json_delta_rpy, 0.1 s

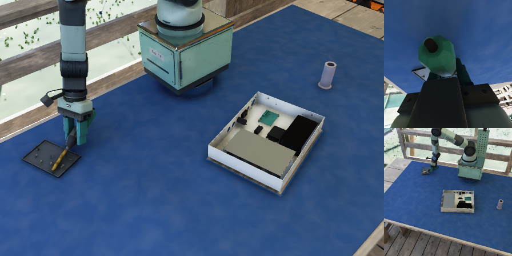R 34 -478 43, 21 -31 -93, 95 31 11, 38. Camera 876 -760 830, -55 49 -68, 67 74 0

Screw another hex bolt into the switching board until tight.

{"arm": {"position": {"x": -0.8, "y": 2.6, "z": 0.4}, "grip": 0.30}}
